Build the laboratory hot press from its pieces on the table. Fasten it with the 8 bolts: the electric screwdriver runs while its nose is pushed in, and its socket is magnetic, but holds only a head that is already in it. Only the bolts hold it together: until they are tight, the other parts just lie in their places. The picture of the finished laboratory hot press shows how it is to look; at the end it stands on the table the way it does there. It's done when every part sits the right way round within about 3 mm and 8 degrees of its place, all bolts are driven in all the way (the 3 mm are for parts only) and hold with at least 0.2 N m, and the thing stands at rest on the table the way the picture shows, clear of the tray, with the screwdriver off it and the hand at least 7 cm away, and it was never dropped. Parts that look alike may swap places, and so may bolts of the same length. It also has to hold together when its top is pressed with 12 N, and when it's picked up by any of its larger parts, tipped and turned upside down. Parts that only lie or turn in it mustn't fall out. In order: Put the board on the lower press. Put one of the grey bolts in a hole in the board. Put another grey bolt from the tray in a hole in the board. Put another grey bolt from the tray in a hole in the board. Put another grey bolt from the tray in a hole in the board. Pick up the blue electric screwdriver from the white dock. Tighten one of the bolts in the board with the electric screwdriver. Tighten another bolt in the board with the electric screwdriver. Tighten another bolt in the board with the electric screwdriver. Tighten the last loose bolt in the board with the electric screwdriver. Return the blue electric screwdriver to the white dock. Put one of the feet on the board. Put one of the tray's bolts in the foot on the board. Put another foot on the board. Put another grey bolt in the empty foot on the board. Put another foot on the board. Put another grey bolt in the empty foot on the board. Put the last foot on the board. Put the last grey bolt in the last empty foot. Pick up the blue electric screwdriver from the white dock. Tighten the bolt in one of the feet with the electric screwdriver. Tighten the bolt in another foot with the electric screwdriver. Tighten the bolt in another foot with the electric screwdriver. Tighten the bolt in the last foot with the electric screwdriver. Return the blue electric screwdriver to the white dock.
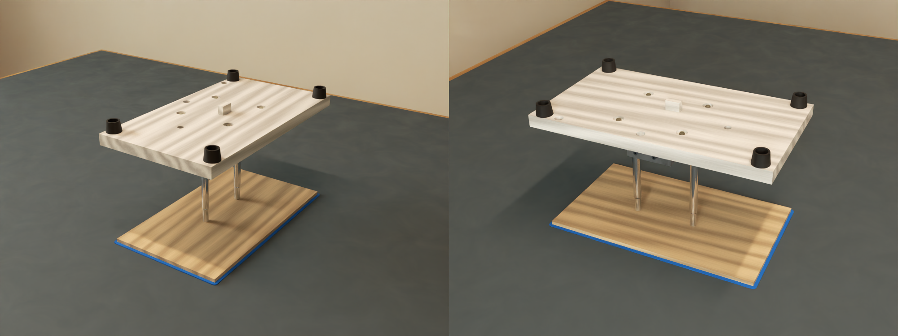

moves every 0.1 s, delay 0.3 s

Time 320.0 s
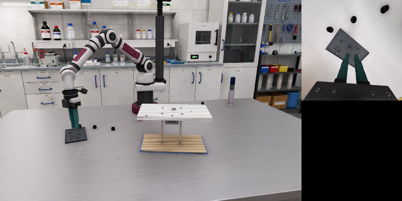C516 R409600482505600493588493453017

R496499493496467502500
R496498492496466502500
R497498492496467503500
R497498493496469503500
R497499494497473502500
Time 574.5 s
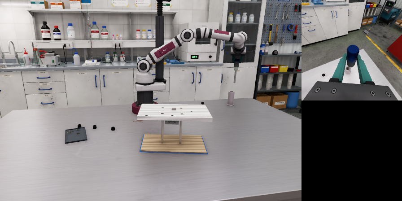C516 R639538597529558576594500465030

R500512501
hold
R500501500
hold
hold
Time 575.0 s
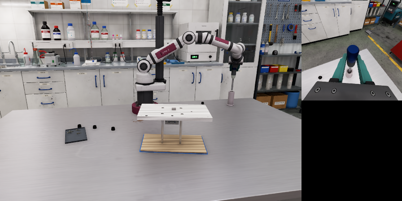C516 R639551603527558577594500467030

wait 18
R500501500
R500505500
R500510500
R500515500
R500520499
R499524499
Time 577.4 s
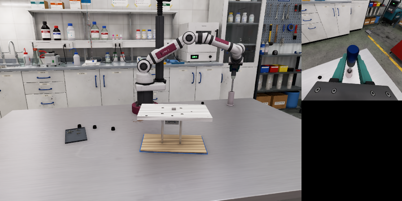C516 R639552603527558577594500467030

R499525500
R500525500
R500524500
R500523500
R500520500
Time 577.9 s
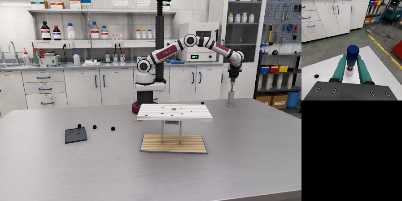C516 R639563603527558577594500467030

R500515500
R500508499
hold
R500501500
hold
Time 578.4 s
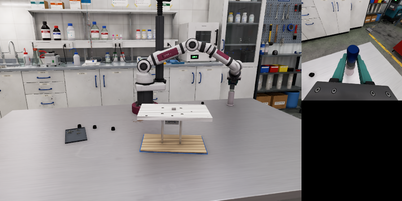C516 R639575603527558577594500467030

hold
hold
hold
hold
R500501500500500500520
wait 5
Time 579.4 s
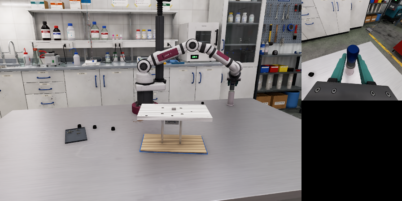C516 R639576603527558577594500467041

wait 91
R500499499
R499494495
R496487489
R493479481
R491474478
R490478485500499501500
